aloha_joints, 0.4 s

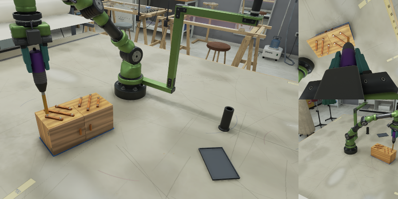R joints 18 39 43 47 -69 125 -96, 502 10 1071, 1 2 -100, 91 -42 0, 37. Camera 879 607 1348, -75 -42 -51, -52 85 6
[0.309, 0.681, 0.743, 0.818, -1.204, 2.187, -1.684, 0.39]

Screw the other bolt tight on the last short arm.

[0.308, 0.680, 0.741, 0.814, -1.207, 2.193, -1.688, 0.29]
